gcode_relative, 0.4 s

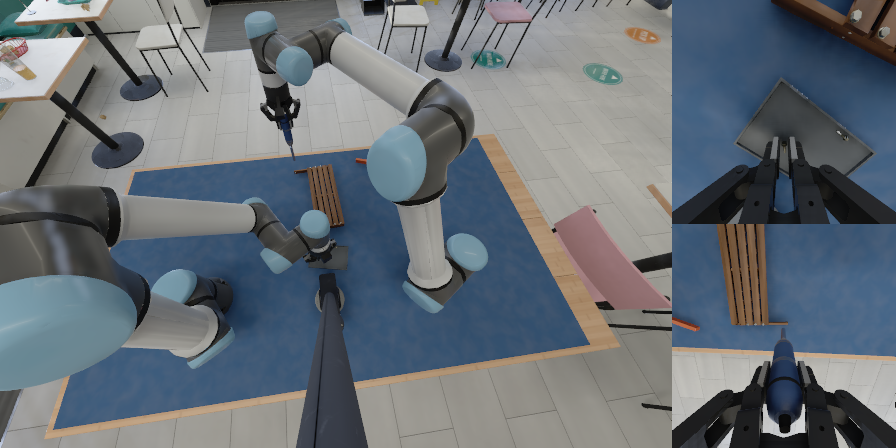R 586 86 280, 0 0 -100, -5 100 0, 30. L 159 14 36, 0 0 -100, 43 -90 0, 9. Camera -99 -8 843, 43 -6 -90, -13 -99 0

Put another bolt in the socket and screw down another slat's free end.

T1 G91 G1 X0.3 Y-0.3 Z-0.1 A0.0 B0.0 C0.0 S0.1
T2 G91 G1 X-20.4 Y-10.6 Z7.7 A0.0 B0.0 C0.0 S9.4
